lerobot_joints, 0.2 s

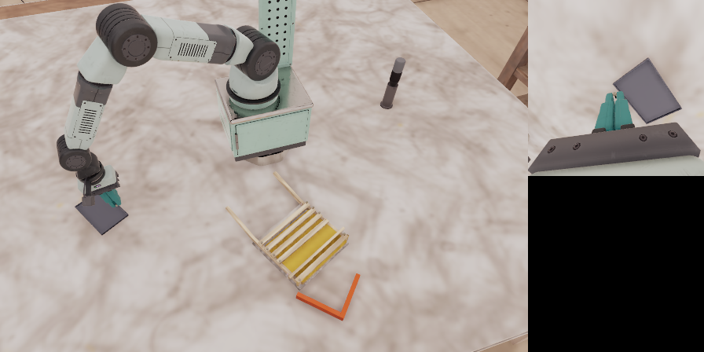R joints 69 56 -6 93 12 41 96, 153 -500 80, 1 15 -99, 3 -99 -15, 6. Camera 901 -280 1010, -59 19 -78, 30 95 0
{"j1.pos": 69.2, "j2.pos": 55.7, "j3.pos": -5.8, "j4.pos": 92.5, "j5.pos": 11.8, "j6.pos": 40.5, "j7.pos": 95.9, "grip.pos": 7}

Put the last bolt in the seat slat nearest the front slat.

{"j1.pos": 69.4, "j2.pos": 53.6, "j3.pos": -3.2, "j4.pos": 96.4, "j5.pos": 9.9, "j6.pos": 36.6, "j7.pos": 89.4, "grip.pos": 6}
